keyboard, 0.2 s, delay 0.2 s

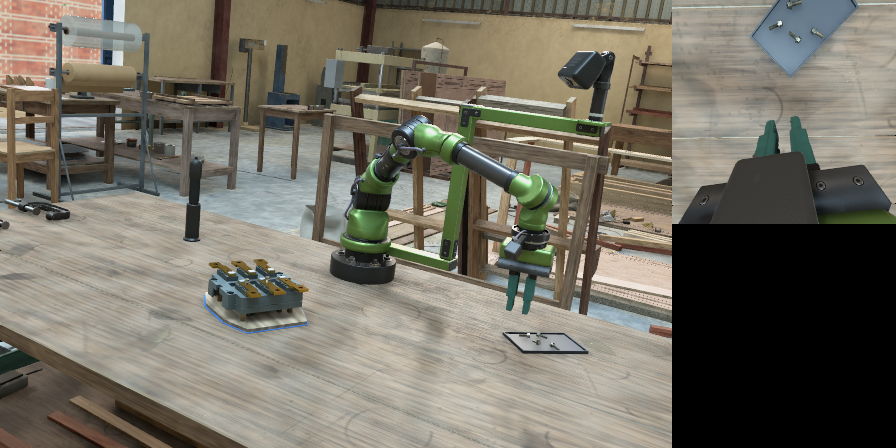R 396 417 1229, 3 100 6, 92 0 -40, 19. Camera 532, 2 23 97, 99 -10 0

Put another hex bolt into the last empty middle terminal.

> d16 f10 w14 k1 q8
